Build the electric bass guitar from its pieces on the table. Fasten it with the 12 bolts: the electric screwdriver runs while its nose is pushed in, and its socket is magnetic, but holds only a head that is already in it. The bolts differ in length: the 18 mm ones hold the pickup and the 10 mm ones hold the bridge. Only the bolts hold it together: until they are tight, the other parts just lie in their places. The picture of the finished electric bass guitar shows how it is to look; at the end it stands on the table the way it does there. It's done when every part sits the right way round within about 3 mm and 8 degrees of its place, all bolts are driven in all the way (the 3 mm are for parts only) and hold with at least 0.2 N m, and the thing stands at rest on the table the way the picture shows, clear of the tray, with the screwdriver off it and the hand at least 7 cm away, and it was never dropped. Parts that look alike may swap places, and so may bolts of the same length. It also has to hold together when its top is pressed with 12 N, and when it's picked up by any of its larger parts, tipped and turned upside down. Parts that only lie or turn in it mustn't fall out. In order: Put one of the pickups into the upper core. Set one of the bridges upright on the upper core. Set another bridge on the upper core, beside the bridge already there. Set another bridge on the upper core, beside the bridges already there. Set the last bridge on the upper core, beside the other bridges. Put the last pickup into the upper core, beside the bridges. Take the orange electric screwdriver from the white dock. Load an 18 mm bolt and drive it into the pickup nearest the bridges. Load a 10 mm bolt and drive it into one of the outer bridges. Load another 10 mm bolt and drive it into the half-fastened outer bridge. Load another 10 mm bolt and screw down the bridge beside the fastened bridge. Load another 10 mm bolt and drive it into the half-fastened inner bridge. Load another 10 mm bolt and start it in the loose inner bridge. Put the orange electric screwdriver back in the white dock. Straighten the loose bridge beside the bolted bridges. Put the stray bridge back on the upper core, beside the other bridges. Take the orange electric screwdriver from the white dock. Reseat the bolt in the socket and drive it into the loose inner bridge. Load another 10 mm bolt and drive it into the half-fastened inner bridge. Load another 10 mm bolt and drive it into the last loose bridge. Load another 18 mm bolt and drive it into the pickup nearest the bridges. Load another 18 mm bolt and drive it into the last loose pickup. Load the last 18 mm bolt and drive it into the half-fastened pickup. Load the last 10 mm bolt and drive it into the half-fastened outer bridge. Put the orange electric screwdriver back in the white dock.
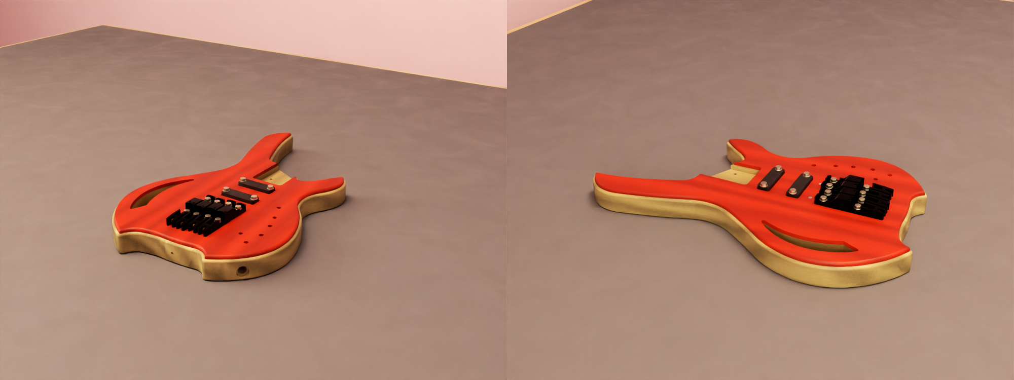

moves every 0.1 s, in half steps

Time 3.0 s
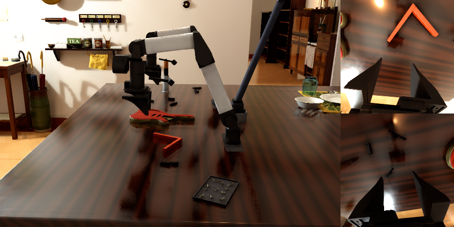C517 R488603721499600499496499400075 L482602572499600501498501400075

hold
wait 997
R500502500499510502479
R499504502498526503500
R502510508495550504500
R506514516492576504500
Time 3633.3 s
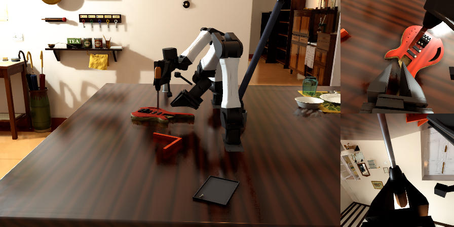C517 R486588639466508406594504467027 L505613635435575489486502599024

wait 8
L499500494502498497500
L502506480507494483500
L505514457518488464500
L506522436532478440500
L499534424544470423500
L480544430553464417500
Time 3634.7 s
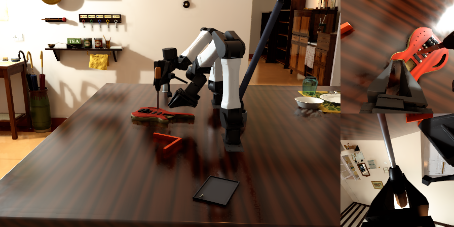C517 R486588639466508406594504467027 L502613626449586492474493596024

L468552444551464423500
L460546460542468439500
L467534477530478460500
L482524490
L497514501510498485500
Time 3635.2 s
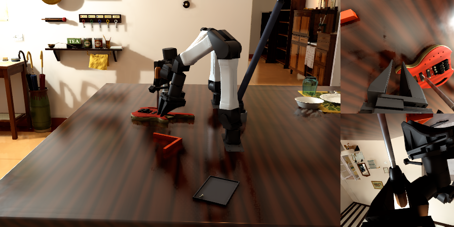C517 R486588639466508406594504467027 L493620616479598506448484584024

hold
hold
L505502503
hold
hold
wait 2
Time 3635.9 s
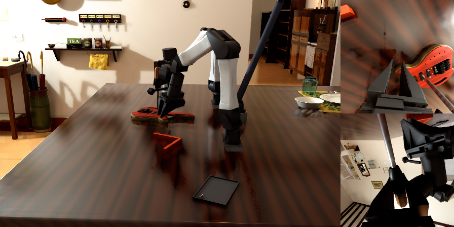C517 R486588639466508406594504467027 L493620616482598508448483584024

hold
hold
hold
hold
hold
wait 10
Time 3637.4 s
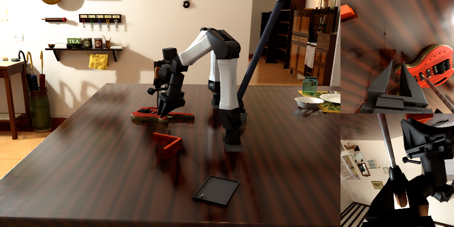C517 R486588639466508406594504467027 L493620616482598508448483584024

hold
hold
hold
hold
hold
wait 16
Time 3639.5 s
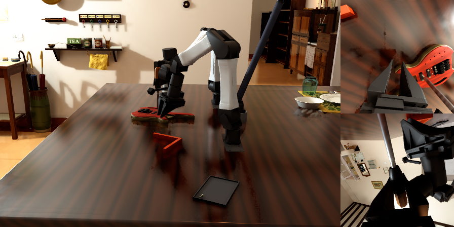C517 R486588639466508406594504467027 L493620616482598508448483584024

hold
hold
hold
hold
hold
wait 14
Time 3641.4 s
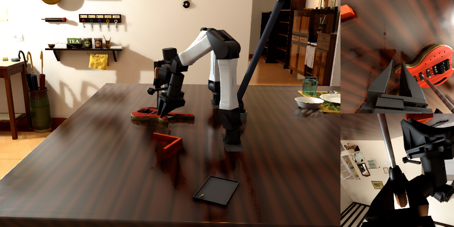C517 R486588639466508406594504467027 L493620616482598508448483584024

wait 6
R495480497
R495482497
R495484497
R497486498
R497486498
R497486498
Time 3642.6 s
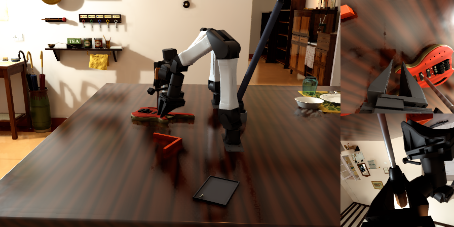C517 R486589639466508406594504466027 L493620616482598508448483584024

R497486498
R497488498
R497488498
R497488498
R498488496
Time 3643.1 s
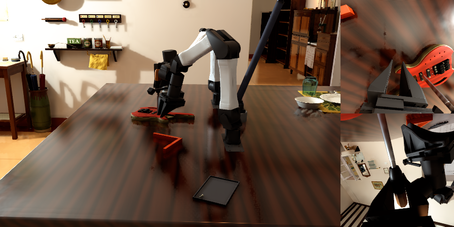C517 R486591639466509406594504466027 L493620616482598508448483584024

R498488496
R498488496
R496488495
R496486495
R496486495
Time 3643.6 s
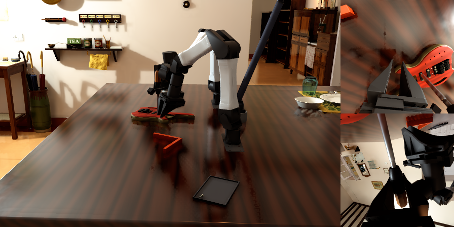C517 R487592639466508406594504467027 L493620616482598508448483584024

hold
hold
hold
R498480496495498511500
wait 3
R497482498
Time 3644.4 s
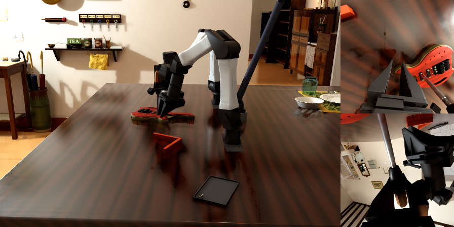C517 R487592639467508406594504467027 L493620616482598508448483584024

hold
hold
hold
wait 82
L503500499498502499500
L500486500497502508500
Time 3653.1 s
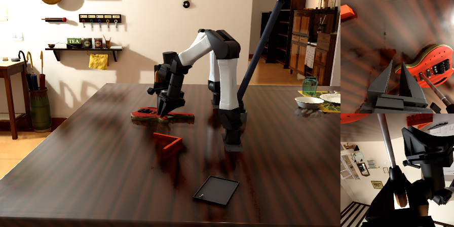C517 R487592639467508406594505467027 L493620616482598508448483584024

L496466502493502517500
L494434508491504535500
L493406517489504548500
L499390526486506563500
L506390533481510570500
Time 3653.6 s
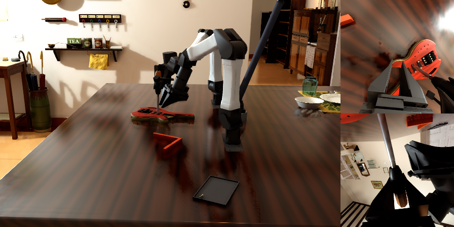C517 R487592639467508406594505467027 L494610620466594507457477587024

L517420546470514572500
L526460554459518566500
L532506556450520558500
L530540552448520547500
L524550539456516532500
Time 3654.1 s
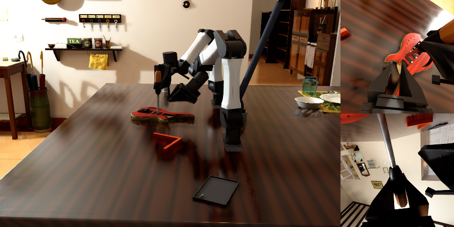C517 R487592639467507406594505467027 L502608633436576494481492598024

L519546525465512522500
L510528514
L504512505490504510500
hold
hold
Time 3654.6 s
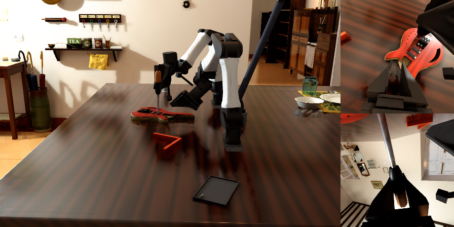C517 R487592639467507406594505467027 L505613635431571488486503599024

hold
L496496502
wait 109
R497486498497500508500
R497494498498500506500
R500508500500500500500
R502524501503500495500
R507540505505500489500
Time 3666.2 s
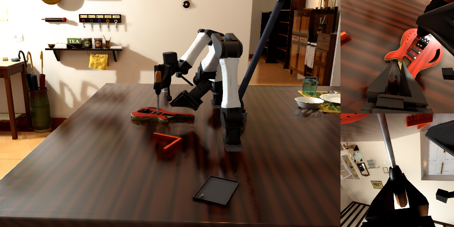C517 R487593639467507406594504467027 L504613635430571488486502599024

R509554508510502482500
R512562511512502479500
R514566512513502477500
R515566510514502476500
R515566510
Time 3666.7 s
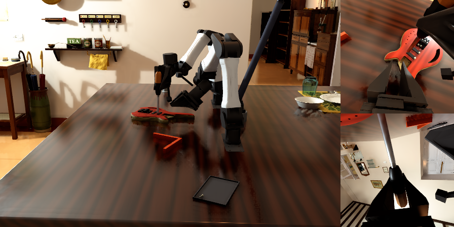C517 R487594639467507406595504468027 L504613635430571488486502599024

hold
R515566510
hold
R514566507
R512556508515502479500
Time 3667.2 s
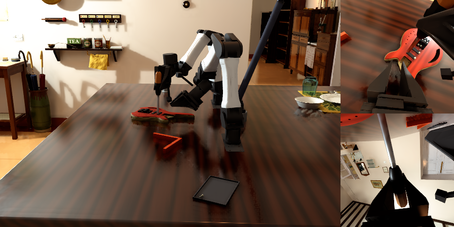C517 R487594639468507406595504468027 L504613635430571488486502599024

R510542507513502482500
R507522505509502487500
R502502501505502496500
R500490500502502501500
R498484499499502504500
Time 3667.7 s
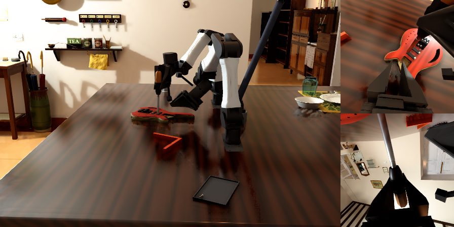C517 R487593639467507406594504467027 L504613635430571488486502599024

R497484498
hold
R497486498499500504500
hold
hold
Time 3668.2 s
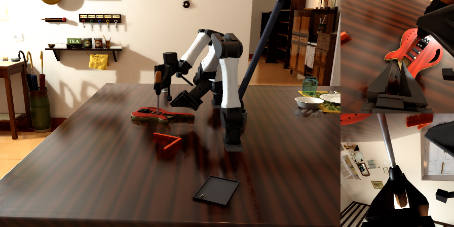C517 R487593639467507406594504467027 L504613635430571488486502599024

hold
hold
hold
hold
hold
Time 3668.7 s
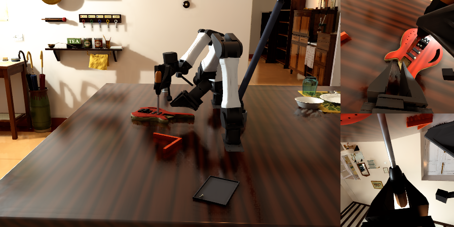C517 R487593639467507406594505467027 L504613635430571488486502599024

hold
hold
hold
hold
hold
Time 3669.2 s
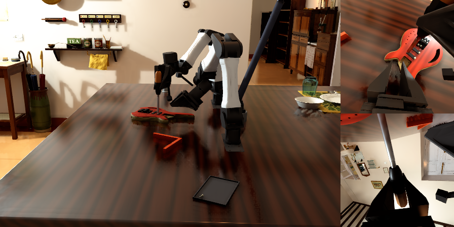C517 R487593639467507406594505467027 L504613635430571488486502599024

hold
hold
hold
hold
hold
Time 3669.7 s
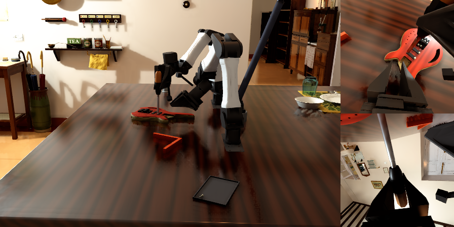C517 R487593639467507406594505467027 L504613635430571488486502599024

hold
hold
hold
hold
hold
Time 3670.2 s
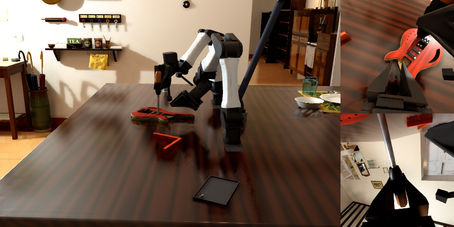C517 R487593639467507406594505467027 L504613635430571488486503599024

hold
hold
hold
hold
hold
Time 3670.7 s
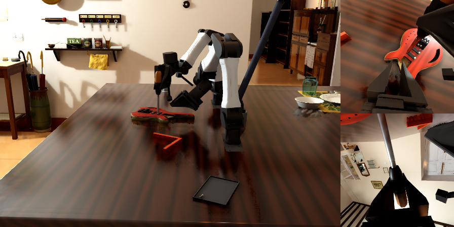C517 R487593639467508406594505467027 L504613635430571488486503599024

hold
hold
hold
hold
hold
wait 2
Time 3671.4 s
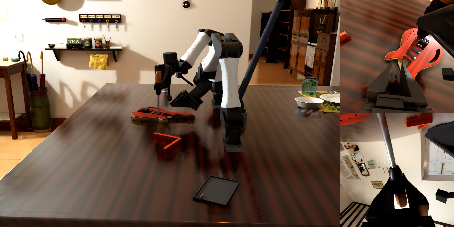C517 R487593639467508406594505467027 L504613635430571488486503599024

hold
hold
hold
hold
hold
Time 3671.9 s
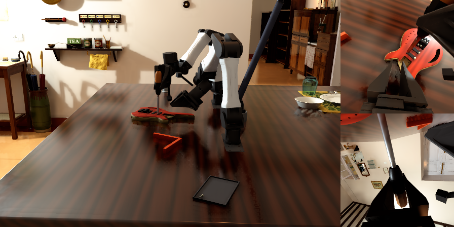C517 R487593639467508406594505467027 L504613635430571488486503599024

hold
hold
hold
hold
hold
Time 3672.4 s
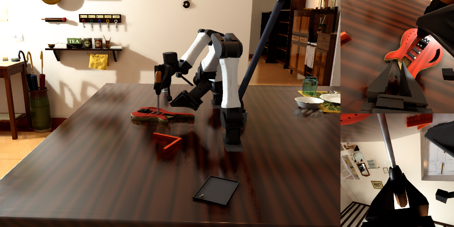C517 R487593639467508406594505467027 L504613635430571488486503599024

hold
hold
hold
hold
hold
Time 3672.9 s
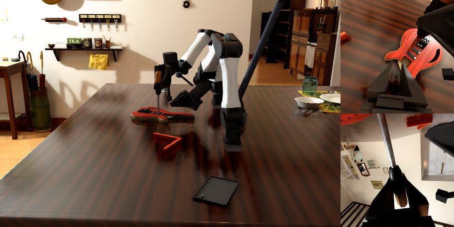C517 R487593639467508406594505467027 L504613635430571488486503599024

hold
hold
hold
hold
hold
